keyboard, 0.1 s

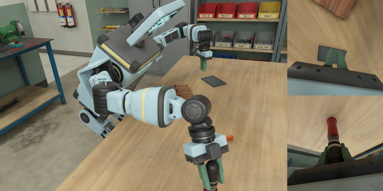R 154 523 453, 17 90 -40, 91 1 41, 36. L 336 567 1377, 0 100 0, -33 0 94, 13. Base. Camera 674, -3 47 88, 100 7 0

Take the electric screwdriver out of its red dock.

R> r9 x36
